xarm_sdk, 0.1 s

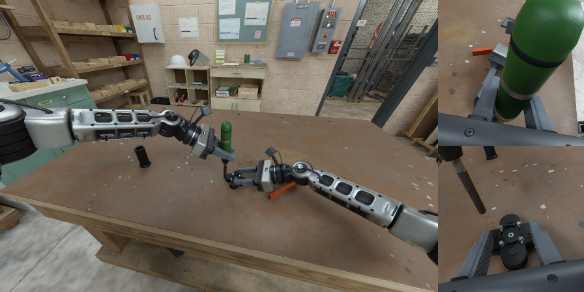R 521 -41 32, 25 88 -40, 96 -27 0, 50. L 500 -3 155, 4 -87 -50, -100 -5 0, 32. Base. Camera 127 7 443, 82 6 -57, 8 -100 0
right.set_servo_cartesian([521.1, -41.5, 32.2, 179.4, -66.5, 74.7])
right.set_gripper_position(384)
left.set_servo_cartesian([499.9, -2.9, 155.4, -179.7, -60.2, -87.6])
left.set_gripper_position(244)
base.move(0.0, 0.0, 0.0)

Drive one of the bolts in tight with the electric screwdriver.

right.set_servo_cartesian([519.2, -42.3, 18.6, 179.8, -64.8, 74.6])
left.set_servo_cartesian([500.9, -2.9, 150.5, -179.8, -59.7, -87.6])
left.set_gripper_position(166)
